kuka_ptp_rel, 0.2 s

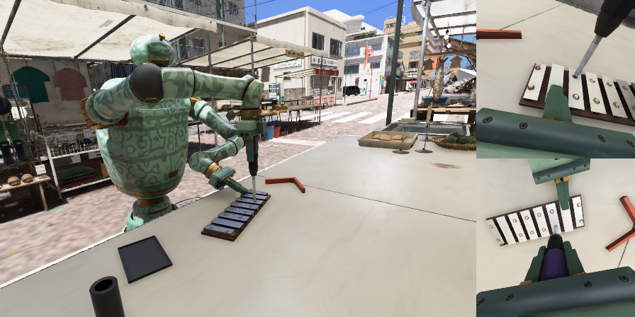R joints 118 17 -105 79 136 -99 90, 569 -74 177, 0 0 -100, 0 100 0, 29. L joints 70 7 -100 104 35 -121 -39, 511 -34 33, 88 0 -47, 0 -100 1, 0. Torso joints 226. Base. Camera 874 -787 374, -43 87 -25, 90 44 -5

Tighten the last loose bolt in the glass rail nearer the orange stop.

R: PTP_REL {A1 -0.41, A2 -0.05, A3 -0.07, A4 0.04, A5 -0.50, A6 0.39, A7 -0.06}
R: GRIP(18.4)
L: PTP_REL {A1 0.02, A2 0.00, A3 -0.01, A4 -0.03, A5 0.00, A6 0.05, A7 -0.02}
